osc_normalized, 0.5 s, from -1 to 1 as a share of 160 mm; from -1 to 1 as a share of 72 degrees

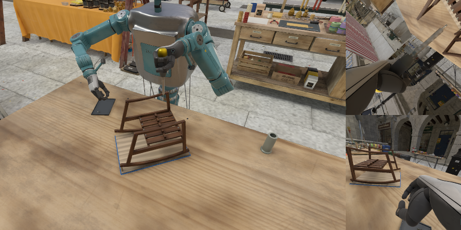R 515 -71 99, -19 55 -81, 90 43 8, 0, tips 18 35 106, 19 58 108, 6 43 73. L 583 296 389, 91 41 -2, -41 91 -2, 0, tips 35 -63 103, 20 -36 69, 6 -36 68. Base. Camera 1086 590 678, -68 -34 -65, -46 89 1

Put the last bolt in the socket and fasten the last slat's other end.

[0.157, -0.305, -0.254, -0.250, -0.132, -0.046, 0.99, 0.000, 0.000, 0.000, 0.000, 0.000, 0.000, 0.000, 0.000, 0.000, 0.139, 0.565, -0.377, 0.001, 0.001, 0.184, 1.00, 0.000, 0.000, 0.000, 0.000, 0.000, 0.000, 0.000, 0.000, 0.000, 0.000, 0.000, 0.000]
